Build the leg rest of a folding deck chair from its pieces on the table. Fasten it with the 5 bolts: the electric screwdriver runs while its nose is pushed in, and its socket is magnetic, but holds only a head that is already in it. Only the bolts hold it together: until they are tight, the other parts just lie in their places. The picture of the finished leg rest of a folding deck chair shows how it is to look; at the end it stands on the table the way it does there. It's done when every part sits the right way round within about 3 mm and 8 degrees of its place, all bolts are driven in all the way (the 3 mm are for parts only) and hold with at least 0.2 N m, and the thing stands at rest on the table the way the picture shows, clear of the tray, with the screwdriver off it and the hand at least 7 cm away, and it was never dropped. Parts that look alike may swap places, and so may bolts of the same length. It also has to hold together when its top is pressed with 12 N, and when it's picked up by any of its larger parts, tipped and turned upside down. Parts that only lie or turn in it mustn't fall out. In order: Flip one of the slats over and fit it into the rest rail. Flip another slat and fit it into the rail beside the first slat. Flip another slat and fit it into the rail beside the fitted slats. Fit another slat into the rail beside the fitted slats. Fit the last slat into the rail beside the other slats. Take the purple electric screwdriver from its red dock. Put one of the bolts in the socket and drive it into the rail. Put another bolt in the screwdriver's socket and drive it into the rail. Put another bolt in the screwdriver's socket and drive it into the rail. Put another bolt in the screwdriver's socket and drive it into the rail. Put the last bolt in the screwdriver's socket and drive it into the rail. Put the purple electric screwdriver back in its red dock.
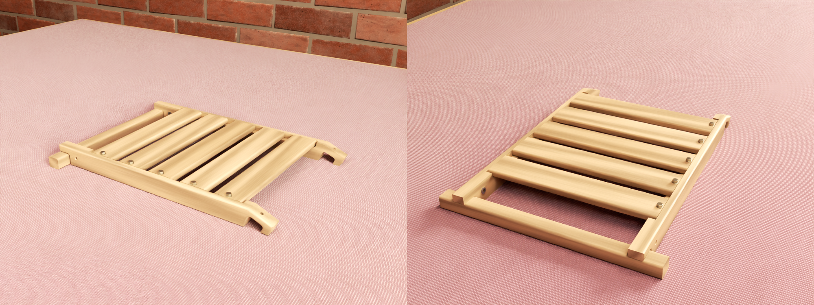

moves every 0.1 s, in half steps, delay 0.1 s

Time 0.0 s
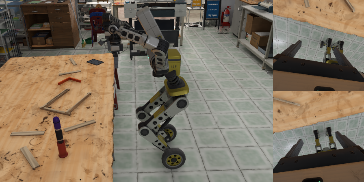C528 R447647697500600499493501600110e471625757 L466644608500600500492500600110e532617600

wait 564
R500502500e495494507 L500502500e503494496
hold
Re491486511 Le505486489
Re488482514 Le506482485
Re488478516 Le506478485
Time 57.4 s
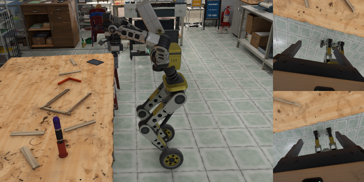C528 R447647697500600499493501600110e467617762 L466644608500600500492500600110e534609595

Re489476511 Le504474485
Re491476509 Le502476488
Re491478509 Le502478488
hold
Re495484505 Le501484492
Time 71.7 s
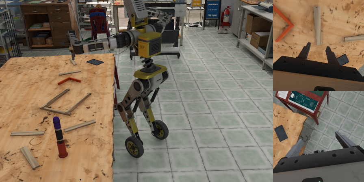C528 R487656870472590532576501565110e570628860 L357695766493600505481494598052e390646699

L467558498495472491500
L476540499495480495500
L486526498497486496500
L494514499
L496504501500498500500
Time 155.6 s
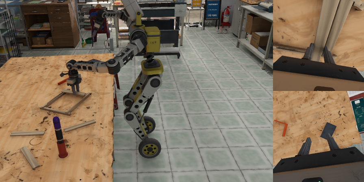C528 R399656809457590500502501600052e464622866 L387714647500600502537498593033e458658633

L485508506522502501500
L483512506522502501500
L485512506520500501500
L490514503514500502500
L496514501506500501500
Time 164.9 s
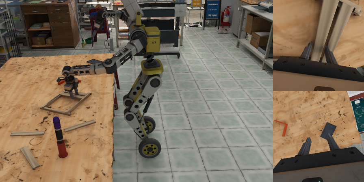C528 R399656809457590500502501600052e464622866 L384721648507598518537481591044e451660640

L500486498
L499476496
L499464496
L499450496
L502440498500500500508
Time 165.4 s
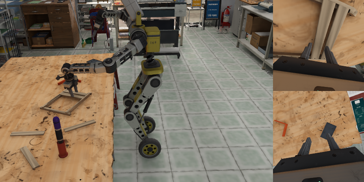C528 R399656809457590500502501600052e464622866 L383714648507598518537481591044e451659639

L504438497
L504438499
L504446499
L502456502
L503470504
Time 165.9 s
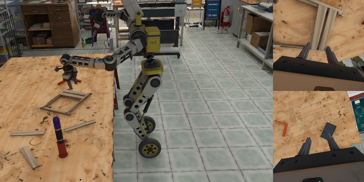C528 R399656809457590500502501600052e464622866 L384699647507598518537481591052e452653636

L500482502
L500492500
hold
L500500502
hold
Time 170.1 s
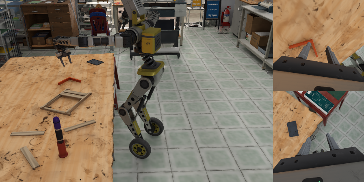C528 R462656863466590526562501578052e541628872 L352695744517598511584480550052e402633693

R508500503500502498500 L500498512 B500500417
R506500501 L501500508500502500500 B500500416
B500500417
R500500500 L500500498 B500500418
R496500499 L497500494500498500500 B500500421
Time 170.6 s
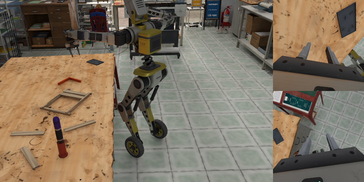C528 R503656873476590535584501554052e581629855 L360695796519598504596480519052e393633732

R492500499 L497500492 B500500424
R490500501500498500500 L494500489500498500500 B500500427
R488500502 L492500485500496500500 B500500431
R486500500500496500500 L492500483500496500500 B500500436
R482500502500496500500 L487500481500496500500 B500500442
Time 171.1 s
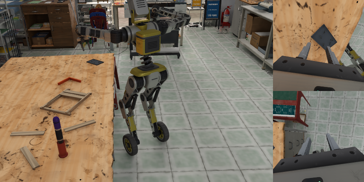C528 R536656871486590540595501530052e608628832 L379695832520598499598480495052e393633764

R478500505500496500500 L485500480500496500500 B500500448
R477500507500494500500 L483500478500494500500 B500500454
R477500507500494500500 L481500476502494500500 B500500461
R475500507500494500500 L478500475502494500500 B500500468
R473500508500494500500 L476500473500494500500 B500500476
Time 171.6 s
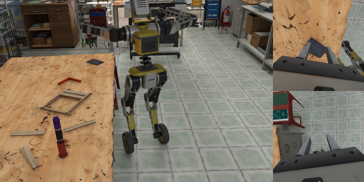C528 R553656866492590542598501518052e621626815 L392695849520598497596480481052e393632781

R471498508500494500500 L476500473500494500500 B500500483
R469498510500494500500e484482518 L474500471500494500500 B500500491
R469500510502492500500 L474500471500492500500e482492470
R475498509502494500500 L478500473
R483500506500496500500 L485498482500496500500
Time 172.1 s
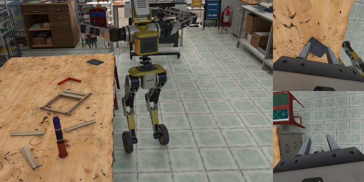C528 R550656867491590542598501520052e620623816 L389695846519598498597481484052e390632778

R490502503 L493500491
R494500501500498500500 L497500496
hold
hold
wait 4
B498500499
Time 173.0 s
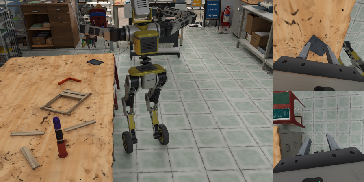C528 R548656868490590542598501522052e618621818 L387695844519598498597481485052e389631776

L500500502 B494500498
R504500497 L502498502 B489500496
R506500497500502500500 L504498503500502500500 B482500495
R508498497 L507500505 B476500493
R508498497 L507500505 B471500490
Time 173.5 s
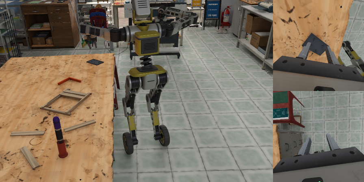C528 R552656862491590542598501520052e620622812 L391695841519598497597480483052e391631773

R509500495500502500500 L507498507500502500500 B466501488
R510500497 L507498509 B460501487
R508498497 L507500505 B455500486
R508498497500502500500 L506500503 B451500484
R508500497 L507500505502502500500 B447501482
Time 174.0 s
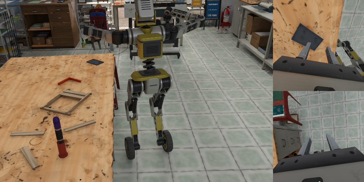C528 R565656838494590542599501514052e630623787 L404695829519598496595480477052e399631762

R506500497 L505500507 B442501481
R503498496502502500500 L505498505500502500500 B439501480
R506498497 L506498503 B436501479
R506500499 L504500503 B433502478
R504500497 L502500502 B430502477
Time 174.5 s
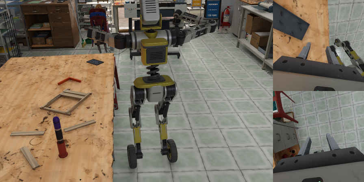C528 R583656802498590543600500505052e642623746 L421695806519598494593480469052e411631741

R501500496 L504498501 B429502476
R504500497 L504500503500502500500 B428501476
B427501476
L502500500 B426502476
R500500498500502500500 B425502476
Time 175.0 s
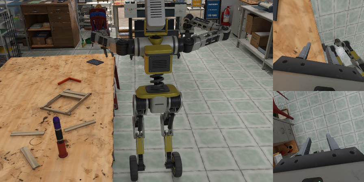C528 R600656752502590543600500495052e654624686 L440695774518598492589480459052e423632707

B426502476
R500500500 B427501476
B429501476
B431501477
R498500502 L496500501 B433502478
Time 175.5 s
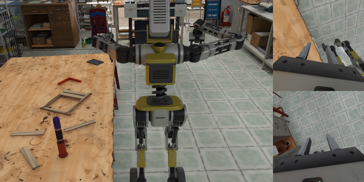C528 R610656710506590543599501486052e658624645 L452695745517598491585480452052e430631683

R494500503500498500500 L494500499 B436502479
R494500503 L494502497500498500500 B439501480
R496500503 L496502499 B443501481
R499500504 L496500499 B447501483
R497500504 L494500499 B451501484
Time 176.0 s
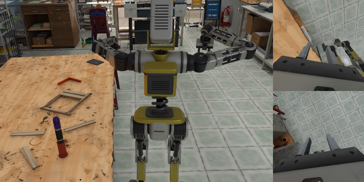C528 R615656671508590542598501479052e658623601 L460695717517598490582480446052e433632656

R495500505498498500500 L494500499500498500500 B455500485
R497500504 L494500497 B460500487
R497502506500498500500 L494500497 B466500489
R493502507 L492502497500498500500 B471500490
R493500507 L492502499 B476500492
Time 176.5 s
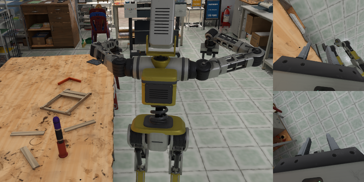C528 R616656646510590542597501476052e657623573 L463695698516598489580481443052e433631637

R495500505500498500500 L492500497 B482500494
R495500507 L490500497500498500500 B488500496
R493502507 L490500497
R493502507500498500500 L490500497500498500500 B499500502
R489502510500496500500 L485502494500498500500 B500500508
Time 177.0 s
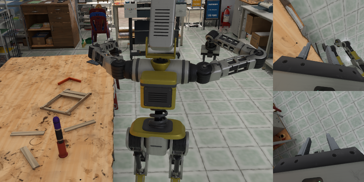C528 R614656640510590542597501476052e655622564 L461695691516598490580481443052e431631628

R486500514500496500500 L478502489500496500500 B500500516
R478498517500494500500 L470500486500494500500 B500500525
R475500522500492500500 L463500483500492500500 B499500533
R475500522500492500500 L463500481500492500500 B499500541
R474498518500494500500 L467498478500492500500 B500500548
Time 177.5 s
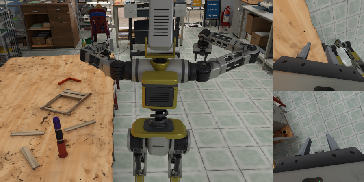C528 R599656653503590543600501492052e650620583 L439695678517598493588481457052e417631612

R474500516500494500500 L469500480500494498500e481494478 B500500554
R476502515500494500500e488488520 L473502479498494498500 B500500560
R477498511500494500500 L475500479498494500500e485498478 B500500566
R477498509500494500500 L479500479500494500500 B500500571
R479502507500494500500 L479504479 B500500574
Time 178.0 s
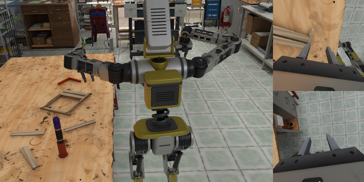C528 R569656668492591542599501517052e638617609 L408695652519598497596480481052e404630587

R483500506 L485500482500496500500 B500500578
R486498504502496500500 L490498485 B500500580
R488500502 L490500487500496500500 B500500582
R490500499500498500500 L495500491 B500500583
R492500499 L497500492 B500500583
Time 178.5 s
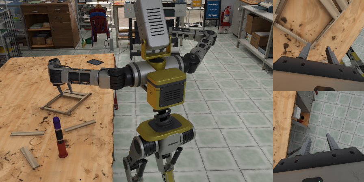C528 R522656675478590537586500552052e605616646 L378695602519598504597480517052e397631535

B500500582
R502500502 L500500500 B500500580
R506500501 L503500506 B500500578
R508500503 L503500510500502500500 B500500574
R512500502500502500500 L502500514 B500500570
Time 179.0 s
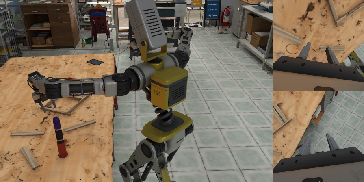C528 R485656668468590528567500575052e572616665 L368695556517598510588480544052e406631498

R515500504500504500500 L501500520500504500500 B500500565
R517500506500504500500 L501498522 B500500560
R519500510500504500500 L501498526498504500500 B500500554
R522500511500506500500 L500500528498506500500 B500500547
R524500513500506502500 L496500533500506500500 B500500540
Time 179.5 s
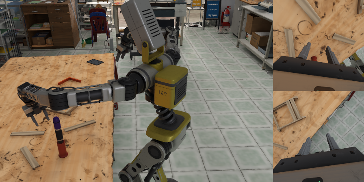C528 R464656659464591522552500585052e550617672 L369695528515598512578481559052e417631478

R524500513500506502500 L497500535500506500500 B500500532
R526500515500506500500 L497500537500508500500 B500500524
R528500516500508498500 L495500539500508500500 B500500516
R528500516500508500500 L495500541500506500500 B500500508
R528500516500508500500 L495500541500506500500
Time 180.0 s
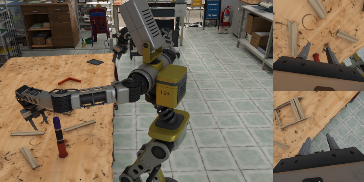C528 R461656657463590521551500586052e546619674 L369695524515598513577480561052e420631476

R524500515500506500500 L497500535500506500500e490494530
R515500510500504500500e516506498 L497500523500504500500
R508500503 L497500510e497496510
Re502510498 L500502502500502500500
R500498500 Le500492500
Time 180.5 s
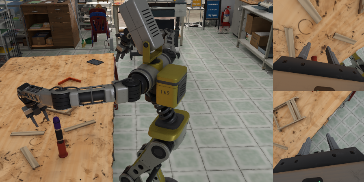C528 R466656660463590523554500584052e551621674 L368695530516598512579480558052e418632482

Re498506498
L498496502e500492502
hold
hold
R502504500 L502506498
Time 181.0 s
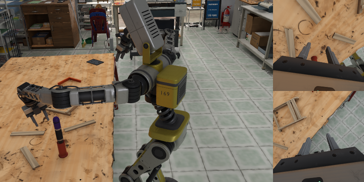C528 R466656660464590523554500584052e551621674 L368695530516598512580480557052e418631483

L499504496
L497504490498500500500
L493506481498498502500
L492512467497498504500
L489516451495496507500
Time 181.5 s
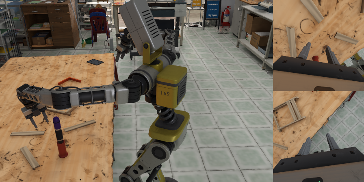C528 R466657660464590523554500584052e551621674 L367697526514598511579482558052e418631480

L481524432493496509500
L475530419491494509500
L475534415491494511500
L477534418491494511500
L478528428493496509500
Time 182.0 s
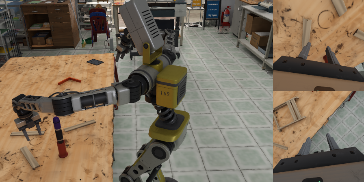C528 R466656660464590523554500584052e551621674 L362705506505600504577494563052e422634472

L482520442493496507500
L487512461495498507500
L493508475497498504500
L494504489
hold
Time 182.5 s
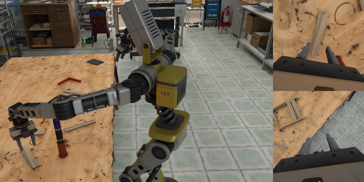C528 R466656660464590523554500584052e551621674 L359708496500600500576500565052e423636469

hold
hold
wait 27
L500502500
L502508498
L501518496
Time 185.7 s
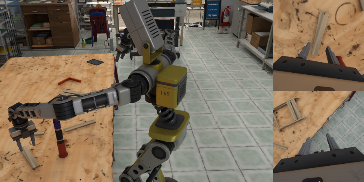C528 R466656660464590523554500584052e551621674 L358709496500600500576500565052e423636469

L503534492
L505546489e500510502
L506550487
L507548489
L505542491
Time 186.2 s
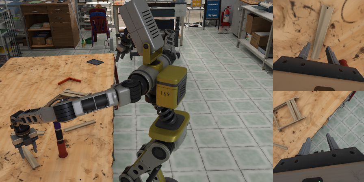C528 R466657660464590523554500584052e551622674 L360719493500600500576500565052e423639470

L503530496
L502516498
L500508498
hold
hold
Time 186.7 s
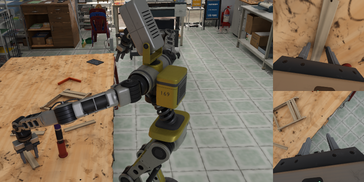C528 R466656660464590523554500584052e551621674 L360725492500600500576500565052e423642470

L500500502500500500460
L500500500500500500460
L500500500500500500463
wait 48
L500496500
R498500498496500501500 L500490500
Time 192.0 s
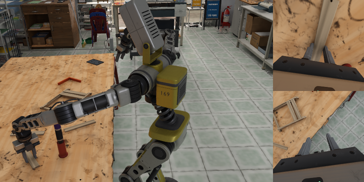C528 R466657660464590523554500584052e551621674 L360725492500600500576500565033e423642470

R497502494492502501500 L500478500
R497502490490504501500 L500464500
R496504486486504504500 L500448500500502500500
R494504483480506505500 L500432502502504500500
R491506479474508505500 L500418502506506497500
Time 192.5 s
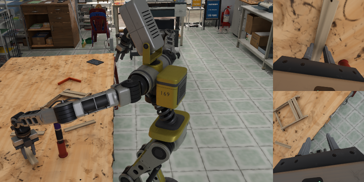C528 R465657658463591517555507583052e551622674 L360717492500600500576500564033e424639468

R489506475471508506500 L500408502509510495500e506466487
R488506473467508506500 L500402502513514494500
R488508471465510507500 L503396504517518494500
R488510469463510507500 L505392505519524493500
R488508469462510505500 L501388506523526493500
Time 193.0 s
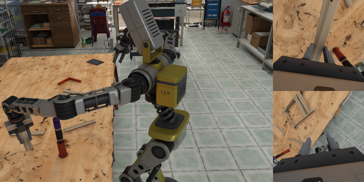C528 R462659651458591494561533572052e553623674 L360692493504599510583491555033e426631464

R488506469460510503500 L501390508525526493500
R486506472460510503500 L503396510525526493500e490466530
R486506472462508503500 L510406517526528495500
R488504469462508503500 L520418530526526497500
R488504467462508501500 L530438546526524499500
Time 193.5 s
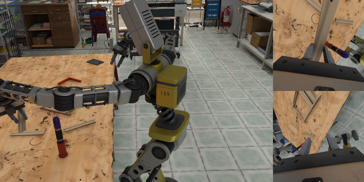C528 R459661643453582467565557550052e554627674 L362663495515594530593476529033e424623469

R488506467462508499500 L543460563528524498500
R486504470462508499500 L550476576528524498500
R486502470462506499500 L560486589530524500500e516512470
R488502469462506499500e494508501 L565492596531524502500
R490502471461504497500 L567496598531522502500
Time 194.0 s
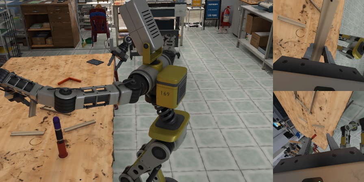C528 R455662634450565443568570521052e553631674 L373653513524584549596472500033e427624464

R490502473461504497500 L565496598533520502500
R488504473459504495500 L565496596533520504500
R488502473461502495500 L567494596533520504500
R488502473461502495500 L567494596533518506500
R488502473461502495500 L567494596533516506500e498512500
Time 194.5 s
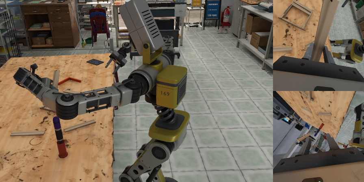C528 R452662627450543425571570493052e551634675 L391651539533568565594479473033e429628460

R488500471461500495500 L567494594533516508500
R488500471463498495500 L565496594533514508500
R488500471465498495500 L563496595535514507500
R486498470469500494500 L561494595536514509500e485516524
R486500468473500495500 L563496593536512511500
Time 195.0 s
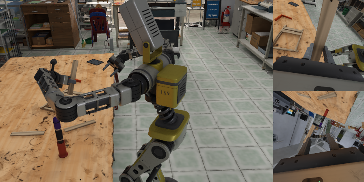C528 R449663619452516414574560470052e545639675 L409650565540549577590497456033e426633463

R483502466477498497500 L562500591536510509500
R483502466484498498500 L560504585536508509500e481552539
R481500464490500497500e474516499 L555512578536506511500e485566540
R481498462494500499500 L545530565536506511500e493582539
R481496464 L531548550536506511500
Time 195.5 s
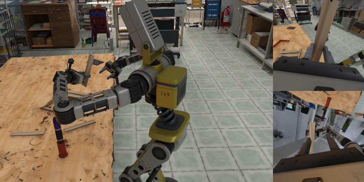C528 R444663610453502412577550460052e538645675 L425650588544527586584522450033e422643472

R484502470 L518568532534504512500e521602523
R486500474 L510574517532502510500
R491500477 L505570505527500508500e538592511
R494500483 L500560502521500507500
R495500491 L500542500513500506500e530554510
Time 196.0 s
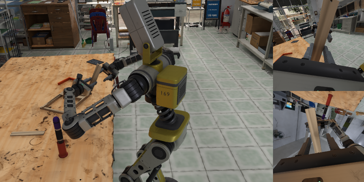C528 R440663602453501412577550459052e532646674 L430667596546505589579544457033e427668479

R497500492 L502526500508500503500
L502512500504500501500
hold
hold
hold
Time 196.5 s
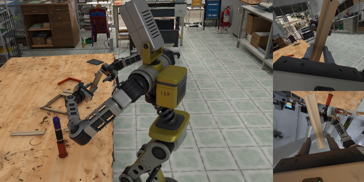C528 R439663600453501412577550459052e530646674 L430673596546500589577550460033e432676480

hold
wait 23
R497500496498500500500
R497500490
R492502485498498500500
R489500477
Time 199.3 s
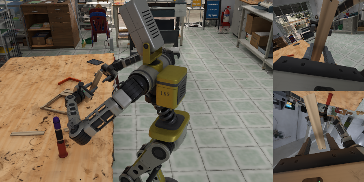C528 R439663599453500412577550459052e530647674 L431673596546500589577550460033e432676480

R488500473498498500500
R488502473498498500500
R489502479
R494500487498500500500
R497500494
